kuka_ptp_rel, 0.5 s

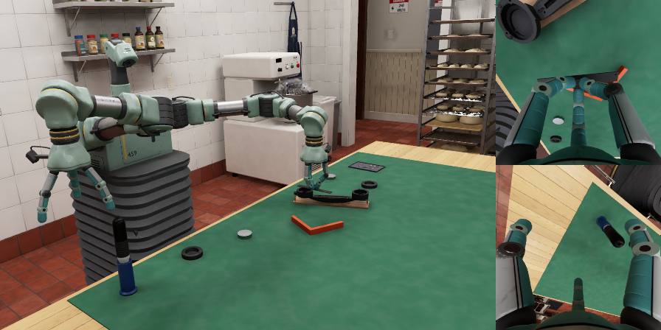R joints 104 -14 76 102 25 131 -49, 416 -422 301, 0 0 -100, 0 100 0, 142, tips 0 -82 147, 71 41 147, -71 41 147. L joints 93 53 -97 79 -120 104 21, 552 391 122, 0 -1 -100, 90 45 -1, 5, tips 0 9 147, 11 -6 146, -9 -5 146. Torso joints 303. Base. Camera 1329 -884 671, -62 73 -30, 77 63 -5

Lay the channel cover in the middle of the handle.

R: PTP_REL {A1 -0.02, A2 0.07, A3 0.02, A4 -0.07, A5 0.03, A6 0.01, A7 0.01}
L: PTP_REL {A1 -2.75, A2 2.20, A3 0.52, A4 -15.12, A5 1.09, A6 -1.59, A7 0.13}
L: GRIP(0.0)
